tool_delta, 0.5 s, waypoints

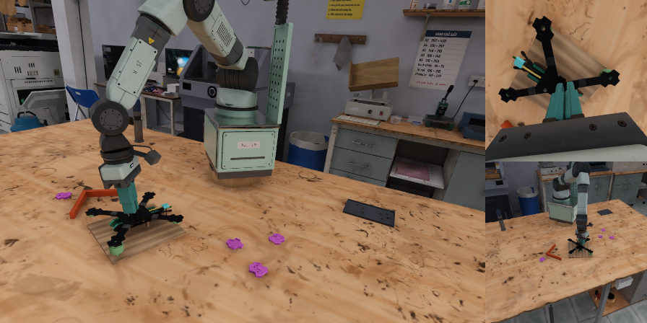R -248 376 601, 13 99 0, -3 0 -100, 6. Camera 1220, 3 37 93, 100 -7 0

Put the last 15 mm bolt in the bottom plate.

R506500508500500500494
